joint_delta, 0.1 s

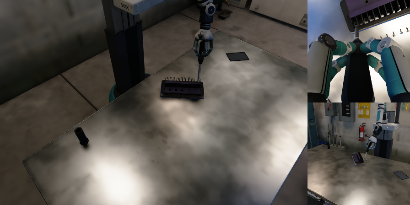R joints -13 42 110 -52 29 -85, 602 26 209, 24 -34 -91, -76 51 -39, 26, tips 0 -21 143, 17 -6 144, 11 17 143, -15 18 144, -22 -7 143. Torso joints 832. Base. Camera 1103 -917 973, -45 47 -76, 73 69 -1

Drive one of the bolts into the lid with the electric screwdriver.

R511511491492494500485t497525483i477511483m487477483r518463466l539512467 B500500500
